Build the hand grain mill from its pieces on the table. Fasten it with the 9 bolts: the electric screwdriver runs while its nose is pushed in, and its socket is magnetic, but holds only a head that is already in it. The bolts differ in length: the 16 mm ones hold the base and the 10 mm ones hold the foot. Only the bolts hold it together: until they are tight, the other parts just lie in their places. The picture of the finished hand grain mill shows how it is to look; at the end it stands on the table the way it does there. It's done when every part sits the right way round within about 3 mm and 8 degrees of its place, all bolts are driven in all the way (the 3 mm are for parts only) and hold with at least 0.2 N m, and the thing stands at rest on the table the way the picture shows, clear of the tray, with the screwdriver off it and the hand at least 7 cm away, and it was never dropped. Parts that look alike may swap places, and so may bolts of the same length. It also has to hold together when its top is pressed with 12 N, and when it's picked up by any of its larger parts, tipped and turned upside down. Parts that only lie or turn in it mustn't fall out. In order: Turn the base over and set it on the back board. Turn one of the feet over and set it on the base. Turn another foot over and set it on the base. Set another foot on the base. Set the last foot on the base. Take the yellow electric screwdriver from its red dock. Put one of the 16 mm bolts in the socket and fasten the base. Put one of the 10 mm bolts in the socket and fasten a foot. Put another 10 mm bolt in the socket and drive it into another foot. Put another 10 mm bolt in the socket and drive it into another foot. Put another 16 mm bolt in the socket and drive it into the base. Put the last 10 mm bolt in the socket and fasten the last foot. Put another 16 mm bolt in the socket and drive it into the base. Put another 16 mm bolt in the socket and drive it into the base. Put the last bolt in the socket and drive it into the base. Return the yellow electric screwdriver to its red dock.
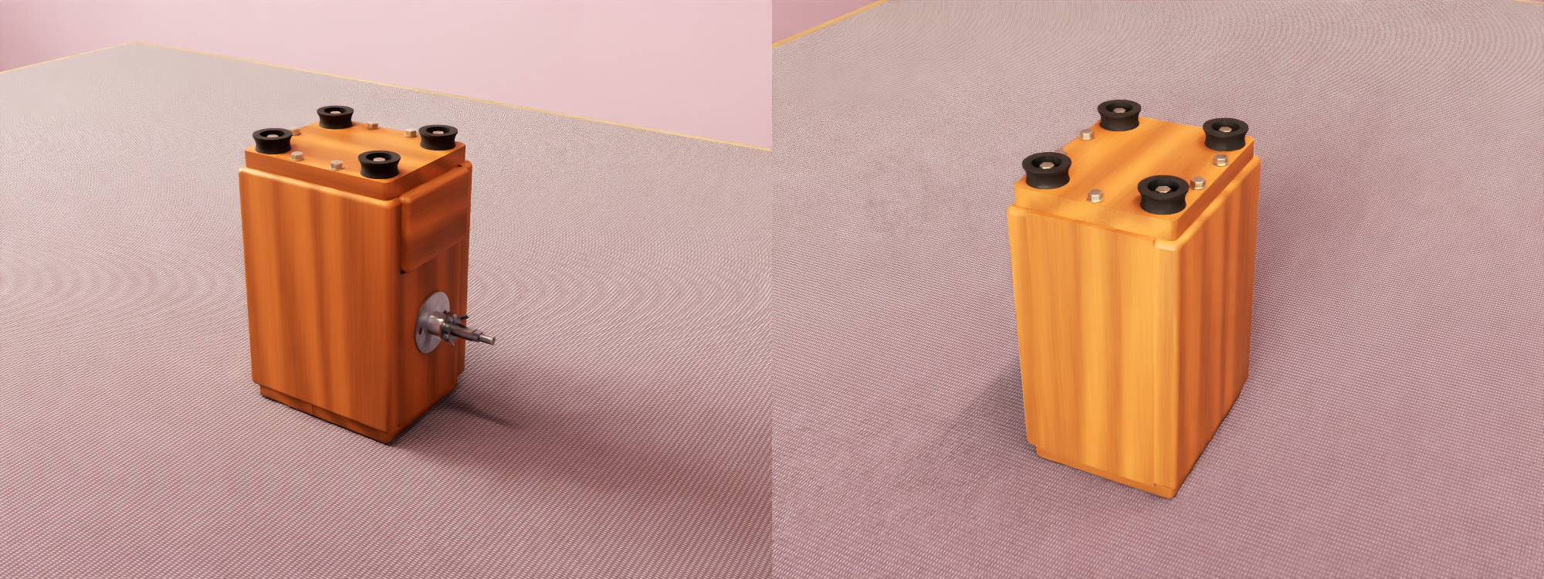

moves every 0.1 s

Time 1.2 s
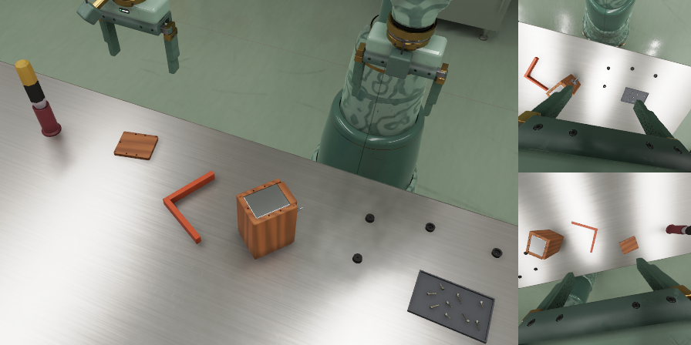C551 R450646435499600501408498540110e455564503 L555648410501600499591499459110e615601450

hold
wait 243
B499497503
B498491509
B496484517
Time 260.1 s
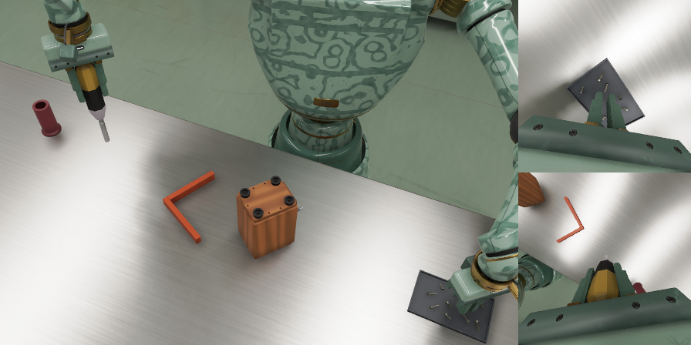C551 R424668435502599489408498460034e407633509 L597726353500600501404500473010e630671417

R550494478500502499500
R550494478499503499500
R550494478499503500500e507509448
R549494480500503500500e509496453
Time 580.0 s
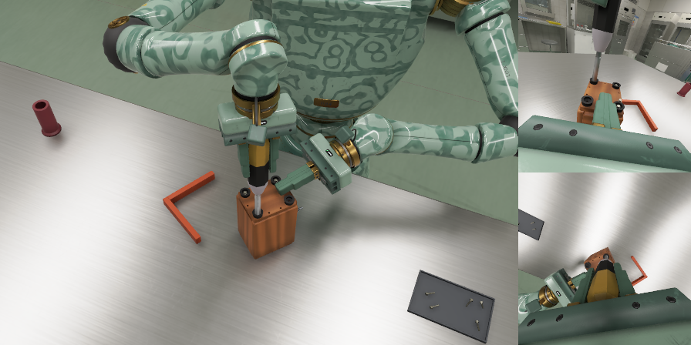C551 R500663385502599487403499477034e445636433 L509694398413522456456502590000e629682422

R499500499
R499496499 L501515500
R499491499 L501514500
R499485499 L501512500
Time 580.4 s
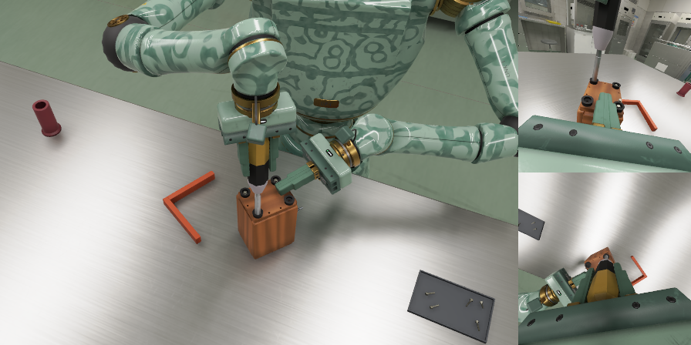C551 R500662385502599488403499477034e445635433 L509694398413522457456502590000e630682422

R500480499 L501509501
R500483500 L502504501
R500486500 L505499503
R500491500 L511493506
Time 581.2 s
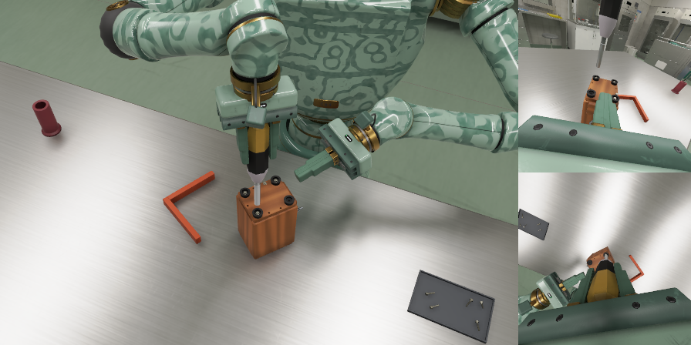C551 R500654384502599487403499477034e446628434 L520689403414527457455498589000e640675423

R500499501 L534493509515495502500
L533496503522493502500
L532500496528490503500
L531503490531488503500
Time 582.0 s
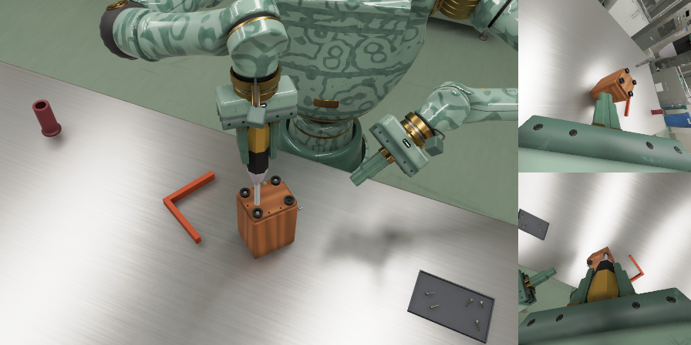C551 R500654384502599487403499477034e446628434 L546690398424553462435441547000e659659430

L526509482529481501500
L526510482528481501514
L526512482528480501510
L525512482527478500500
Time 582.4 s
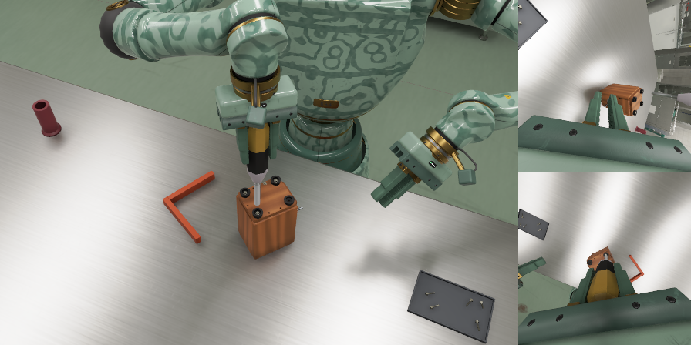C551 R500654384502599487403499477034e446628434 L557694390433567467429429500010e662653432

L525512482526477499500
L525512482525476498500
L525512481523475498500
L524513481522474498500
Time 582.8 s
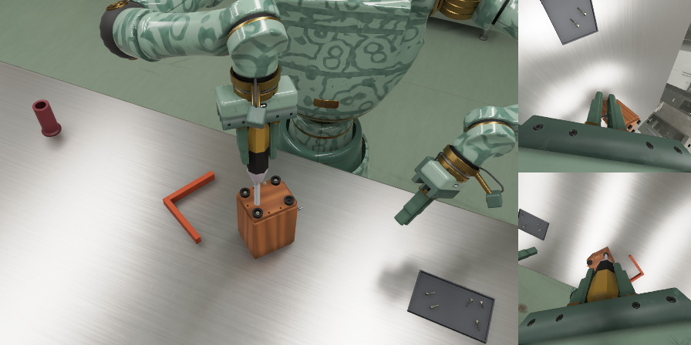C551 R500654384502599487403499477034e446628434 L567699382445579473437439451010e661651430

L524513481521474498500
L525513481521473497500
L525513481520472496500
L523514482518471495500
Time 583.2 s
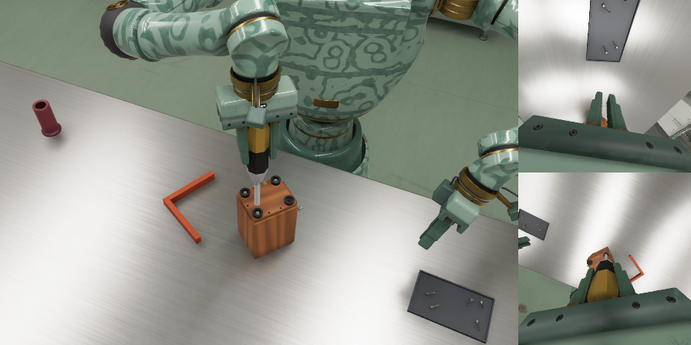C551 R500655384502599487403499477034e446628434 L577705374458588479462462416010e659650427

L523515482517471495500
L523516482516470495500
L523515482514470494500
L523516482513469493500e485495486
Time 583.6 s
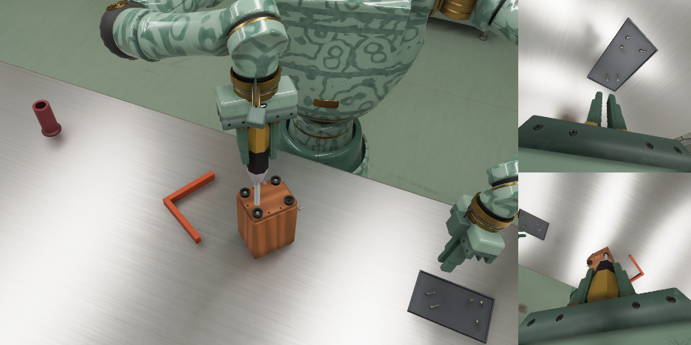C551 R500655384502599487403499477034e446628434 L586711366473595486501486401010e654649423

L522517483512469492500
L521518484511468492500
L520520486510467491500
L517521488508470491500
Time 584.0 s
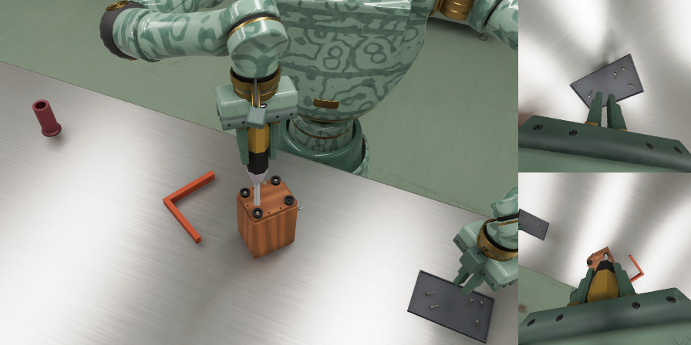C551 R500655384502599487403499477034e446628433 L595719359489599493545499410010e646648417

L513519491506474492500
L509516494504480494500
L505510497502487496500
L502506499501493497500
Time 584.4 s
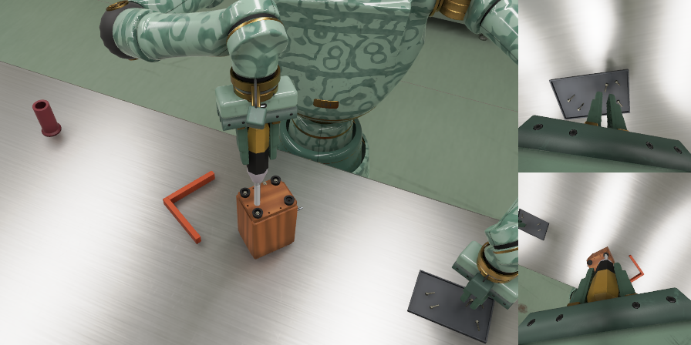C551 R500655384502599488403499477034e446628433 L599726355499600498569500428010e639650413

hold
L500500500500499500500
hold
L500499501
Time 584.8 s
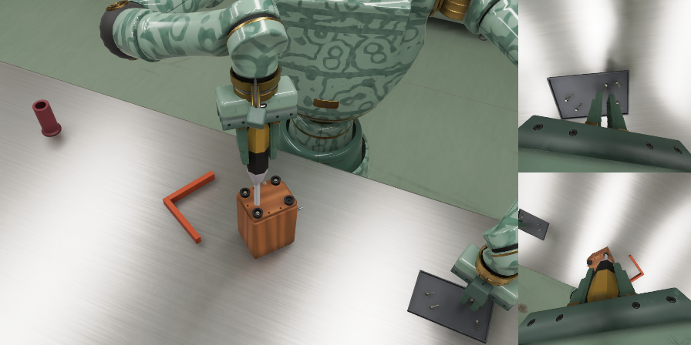C551 R500655384502599488403499477034e446628433 L599727355500600499571499430010e638651413

hold
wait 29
L501500502500501500500
L502501503500502500500
L502504504500504500500
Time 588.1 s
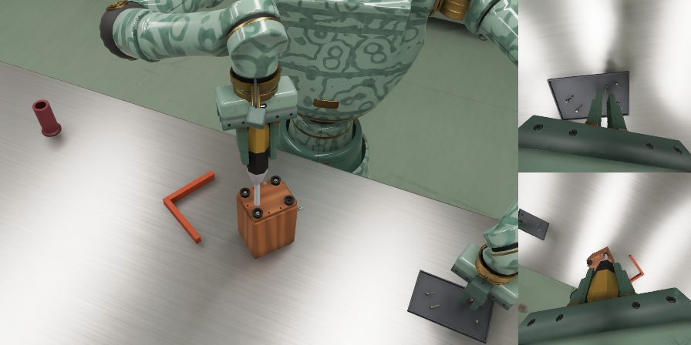C551 R500655384502599488403499477034e446628433 L599727356500600499570499429010e639651413

L502506504500504500500
L501507503500503500500
L501506501
L500505500500501500500
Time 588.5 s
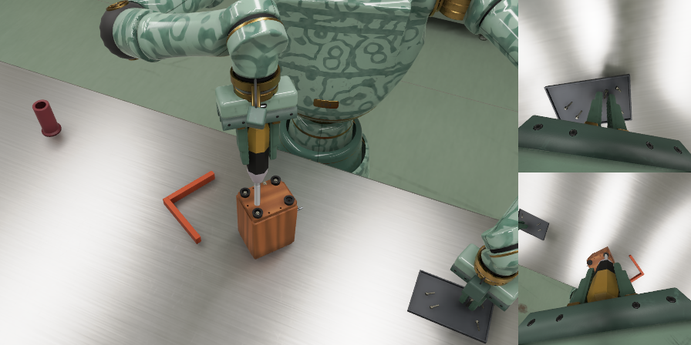C551 R500655384502599488403499477034e446628433 L600730357500600499567499426010e639652414

L500504500
L500503501
L500502501
L500501501
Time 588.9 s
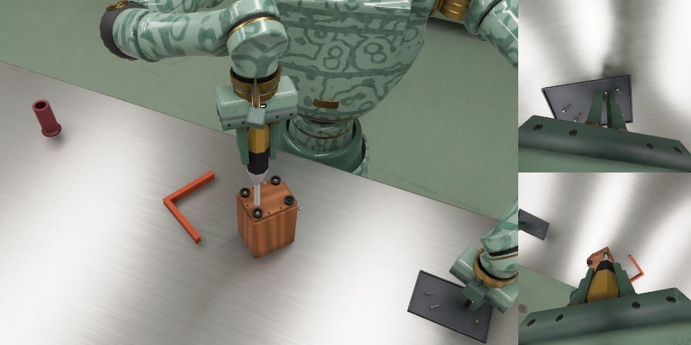C551 R500655384502599488403499477034e446628433 L600732356500600499566500425010e639653413

hold
L500500501500500500497
hold
L500500500500500500497
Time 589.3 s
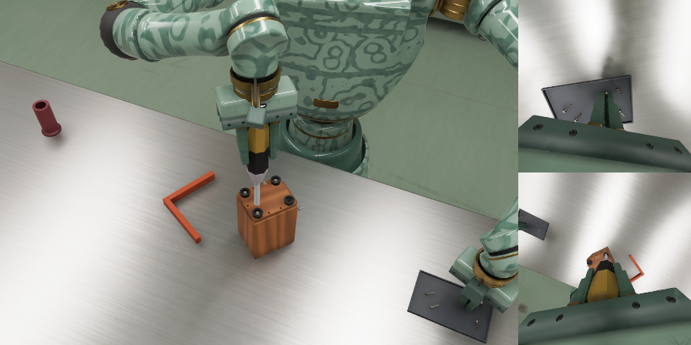C551 R500655384502599488403499477034e446628433 L600732357500600499566500425002e639653413

hold
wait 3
L500500501500500500504
hold
hold
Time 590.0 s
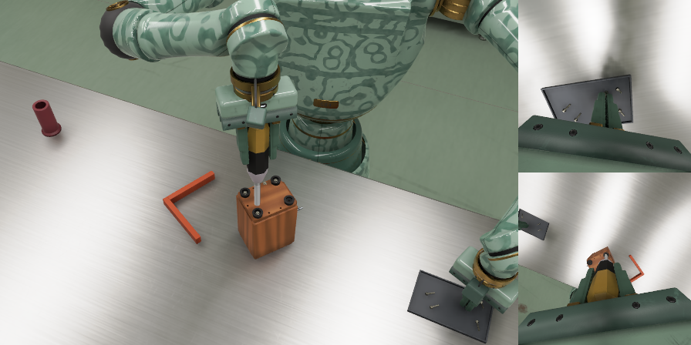C551 R500655384502599488403499477034e446628433 L600732356500600499566500425002e639653413

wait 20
L500500501500500500490
L500498501
L500495501499502500500
L499488501498506502500
L497481502497512504500
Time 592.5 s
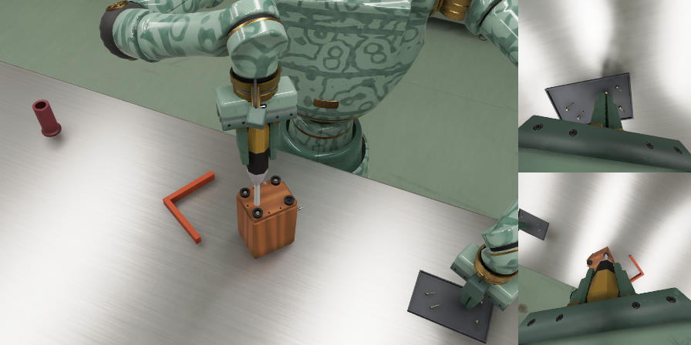C551 R500655384502599488403499477034e446628433 L599729357498600497562499422002e640652414

L494476505495519507500
L490473508493525508500e521490512
L486473511491529509500
L482475515489532510500
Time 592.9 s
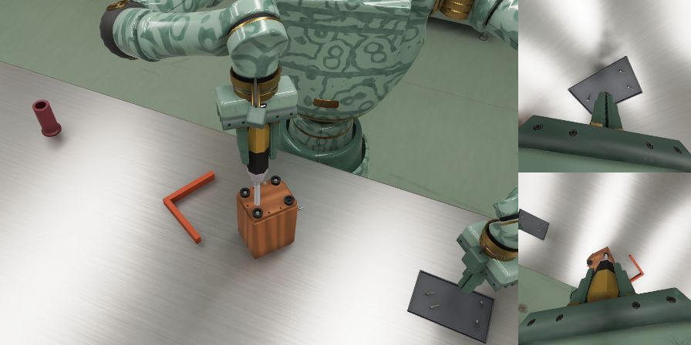C551 R500655384502599488403499477034e446628434 L595718360484598490529495405002e648649419

L480479518488532509500
L478481518486532508500
L476483519485532508500
L476485521484531508500
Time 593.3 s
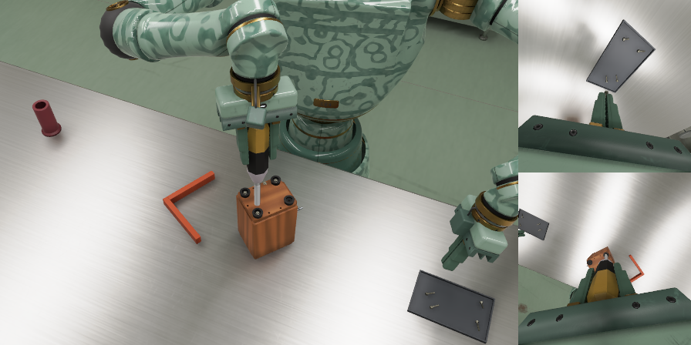C551 R500655384502599488403499477034e446628434 L586710368466592482485476404002e657649425

L475486521482530507500
R501498502 L474487522480530506500
R504498504 L474489522479529505500e510502512
R508497506 L474490523478528504500
